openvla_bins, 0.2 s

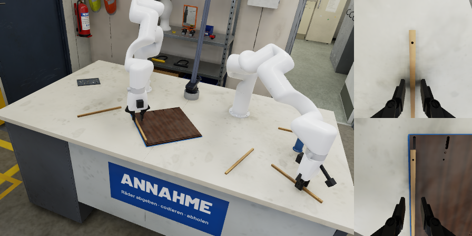R -206 -7 1403, -7 85 52, 92 -14 35, 30. L 526 270 1118, -7 85 53, -83 24 -50, 30. Camera 805, 7 -85 -52

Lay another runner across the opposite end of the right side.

129 112 119 128 128 128 87 128 129 129 128 128 128 0
